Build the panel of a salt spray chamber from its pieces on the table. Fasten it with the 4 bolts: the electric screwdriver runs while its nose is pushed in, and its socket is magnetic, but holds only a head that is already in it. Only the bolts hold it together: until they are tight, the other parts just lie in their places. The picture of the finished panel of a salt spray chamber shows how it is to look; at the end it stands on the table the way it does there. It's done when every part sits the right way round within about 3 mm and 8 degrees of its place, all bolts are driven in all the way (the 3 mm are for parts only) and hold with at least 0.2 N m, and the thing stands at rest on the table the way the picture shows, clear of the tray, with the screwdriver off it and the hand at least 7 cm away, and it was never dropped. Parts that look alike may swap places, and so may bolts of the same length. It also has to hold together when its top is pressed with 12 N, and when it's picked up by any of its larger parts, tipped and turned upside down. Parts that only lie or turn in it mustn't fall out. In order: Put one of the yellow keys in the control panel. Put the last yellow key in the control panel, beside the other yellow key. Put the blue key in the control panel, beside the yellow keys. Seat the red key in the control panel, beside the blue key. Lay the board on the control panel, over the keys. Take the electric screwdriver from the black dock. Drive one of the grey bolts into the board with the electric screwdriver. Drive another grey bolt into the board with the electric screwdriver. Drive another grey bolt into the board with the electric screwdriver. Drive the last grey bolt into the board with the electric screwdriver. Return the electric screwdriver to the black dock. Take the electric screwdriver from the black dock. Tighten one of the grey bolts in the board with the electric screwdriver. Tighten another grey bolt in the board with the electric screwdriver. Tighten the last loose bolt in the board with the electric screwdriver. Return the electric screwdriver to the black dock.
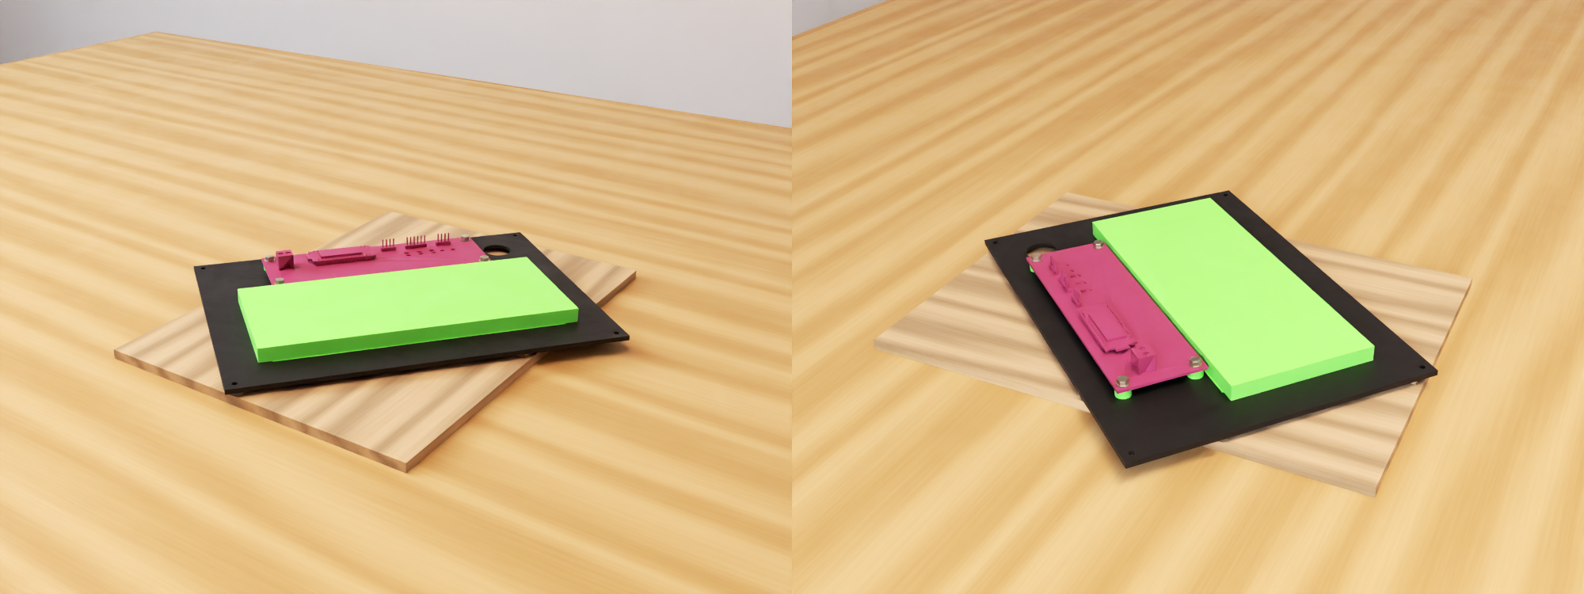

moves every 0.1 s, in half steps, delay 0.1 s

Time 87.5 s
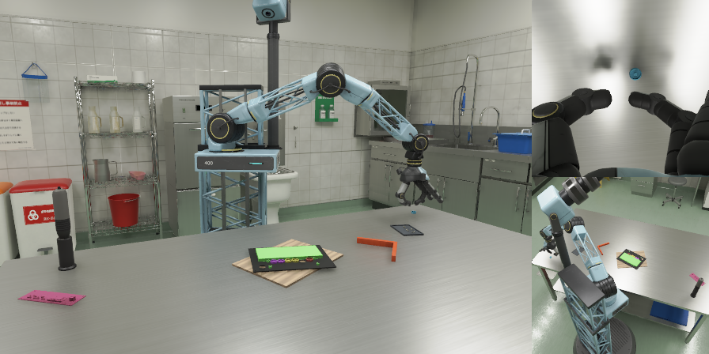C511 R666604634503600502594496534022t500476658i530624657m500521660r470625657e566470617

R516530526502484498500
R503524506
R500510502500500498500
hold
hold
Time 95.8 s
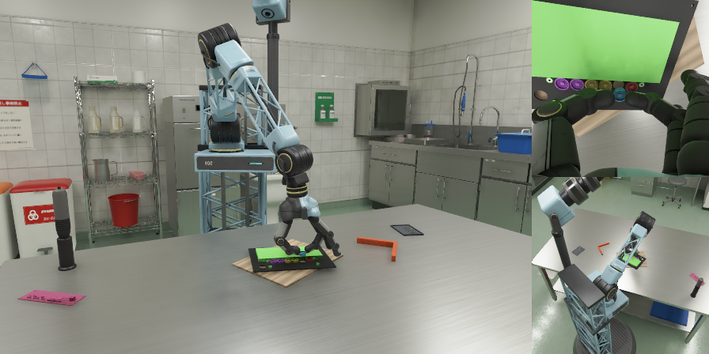C511 R528604499511599502598489518012t500480658i530595677m500516660r470595676e464450550

hold
hold
hold
R500500500
hold
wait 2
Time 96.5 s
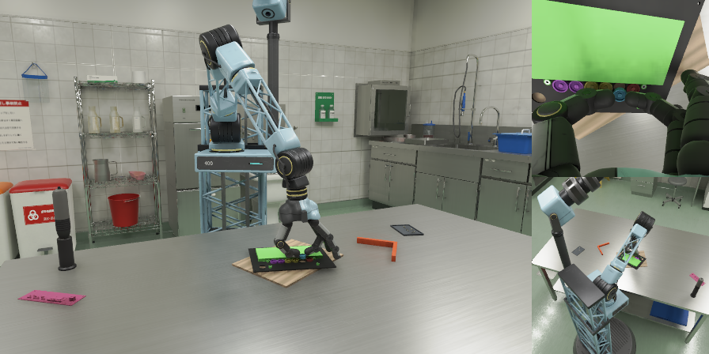C511 R528607499510599501598490518012t500480658i530595677m500516660r470595676e465450549

hold
R500504502
R499510504
R499512504
R498512502
R500508500
hold
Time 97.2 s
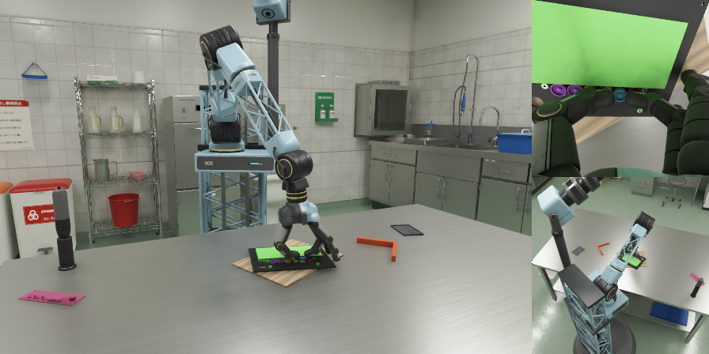C511 R528609500510599501598490518012t500480658i530595677m500516660r470595676e466451549

hold
hold
hold
hold
hold
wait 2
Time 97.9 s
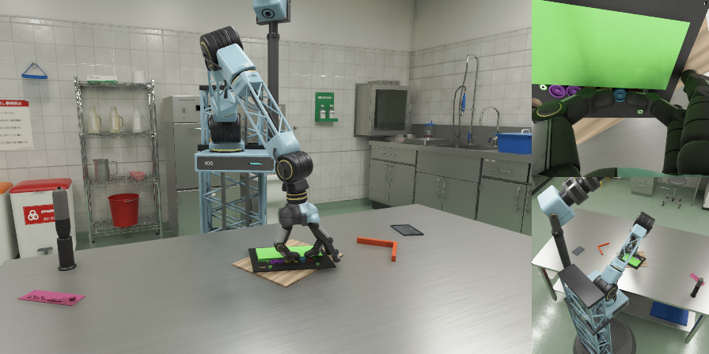C511 R528609500510599501598490518012t500481658i530595677m500516660r470595676e466451549

hold
R500500502
hold
hold
hold
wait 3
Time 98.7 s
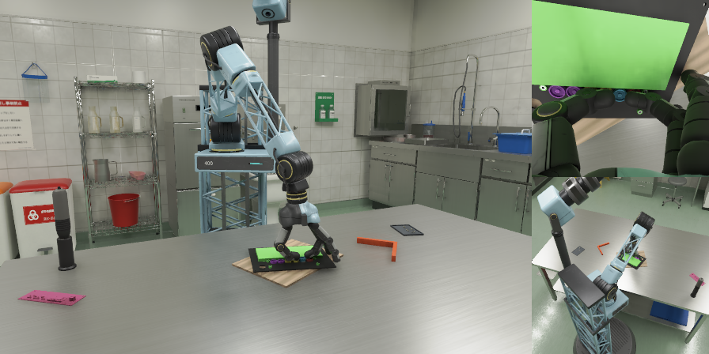C511 R528609500510599501598490518012t500481658i530595677m500516660r470595676e466451549

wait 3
Rm500495498
Rt500501499m500498499
R500498500t500499500m500501500
hold
R500496502t500498500
Rt500497500i500507497m500503500r500507497
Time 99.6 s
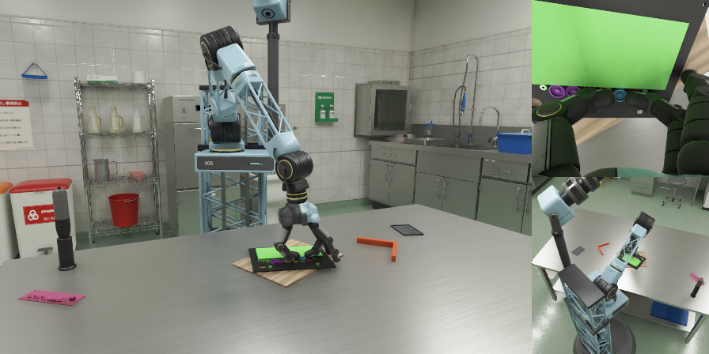C511 R528609500510599501598490518013t500480658i530595677m500517660r470595676e466451549

R500498500i500517491m500504500r500518490
Ri500518489m500503500r500518490
Ri500515490r500516490
Ri500512491r500512492
Ri500512491r500510492
